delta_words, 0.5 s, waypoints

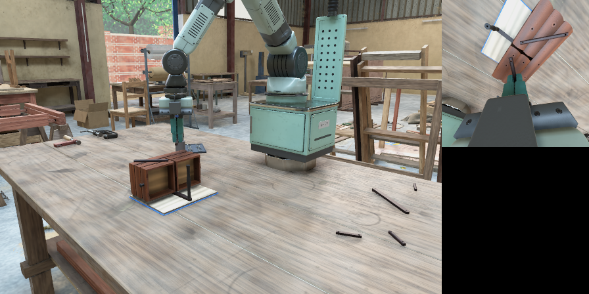R -134 225 959, 0 100 -1, -100 0 -3, 6. Camera 389, 0 26 97, 100 1 0

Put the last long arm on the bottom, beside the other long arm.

R left 3 down 26 away 4 cw 2 close 1
